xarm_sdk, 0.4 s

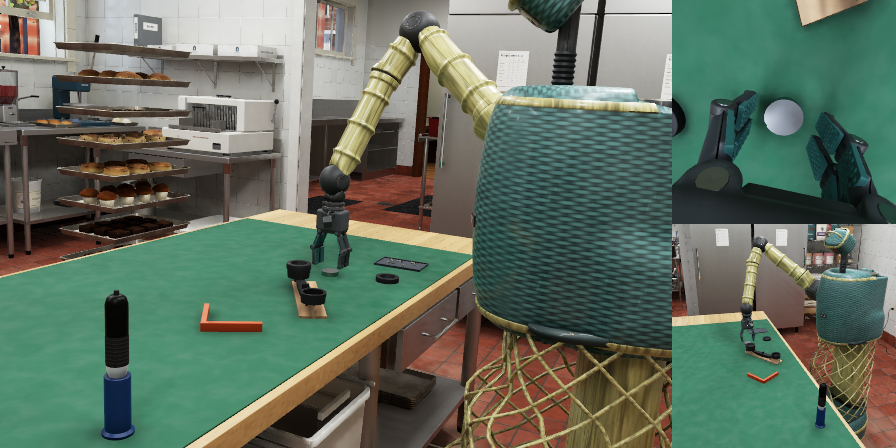R 555 -410 44, 0 0 -100, 93 -36 0, 69. Base. Camera 323 1434 523, 12 -97 -20, -99 -13 5
arm.set_servo_cartesian([555.4, -410.4, 44.3, 179.9, 0.0, 69.1])
arm.set_gripper_position(520)
base.move(0.0, 0.0, 0.0)

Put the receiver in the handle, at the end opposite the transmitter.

arm.set_servo_cartesian([554.8, -411.5, 24.8, 179.9, -0.2, 69.1])
base.move(0.1, 0.0, 0.0)
